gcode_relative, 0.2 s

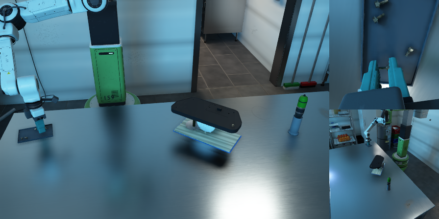R 591 -290 30, 0 0 -100, -88 -48 0, 17. Base. Camera 1736 107 844, -83 12 -55, 14 99 0

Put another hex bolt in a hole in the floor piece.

G91 G1 X0.4 Y0.0 Z-1.1 A0.0 B0.0 C8.2 S14.1
